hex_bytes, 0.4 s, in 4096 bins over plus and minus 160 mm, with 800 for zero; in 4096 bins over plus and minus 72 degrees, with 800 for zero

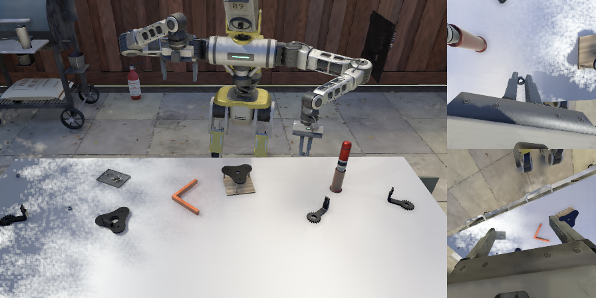R -168 564 1284, 0 100 0, 99 0 -16, 110. L 323 805 1118, -5 97 -24, -98 0 22, 16. Base. Camera 1685, 0 58 82, 100 -1 0

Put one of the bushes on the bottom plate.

80080080080080080000097BC4C8607F3808853FFF800800800
